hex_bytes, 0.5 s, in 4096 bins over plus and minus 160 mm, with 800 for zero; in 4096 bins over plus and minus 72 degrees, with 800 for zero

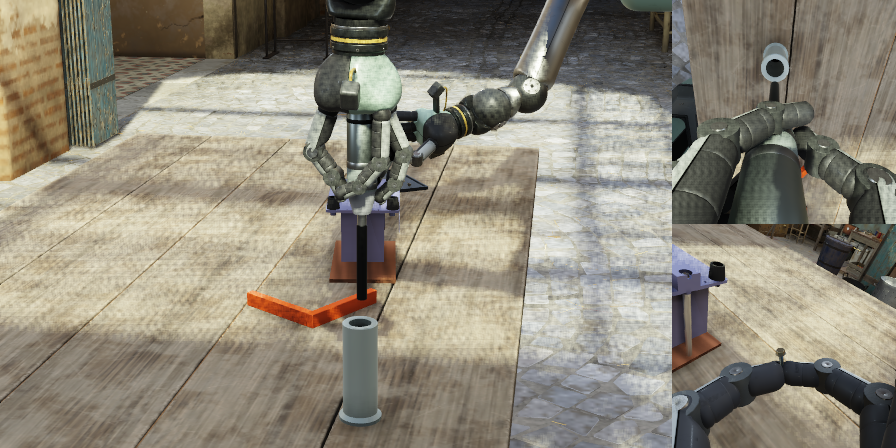R 77 439 1884, -87 23 -44, -49 -36 79, 0, tips 0 -8 128, 23 93 137, 0 5 130, -23 89 139. L 17 306 1141, -3 100 0, -98 -3 18, 24, tips 0 13 144, 23 10 139, 0 -29 145, -23 -1 146. Camera 568, 0 29 96, 100 1 0

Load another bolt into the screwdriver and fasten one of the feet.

800800800800800800FFF8008008008008008008008008008008008008A07DF8478077FC815ED0800800800800800800800800800800800800
